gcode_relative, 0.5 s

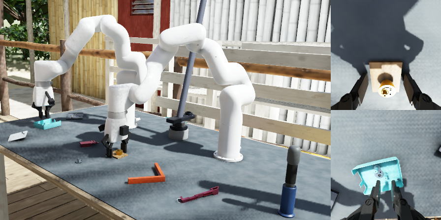R 402 -604 75, 0 0 -100, 100 -8 0, 23. L 397 -17 21, 0 0 -100, -100 -3 0, 73. Camera 1287 1016 518, -74 -64 -22, -66 75 4

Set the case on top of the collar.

T1 G91 G1 X0.3 Y1.3 Z-35.1 A0.5 B0.0 C0.0 S22.6
T2 G91 G1 X-0.4 Y-0.2 Z-0.1
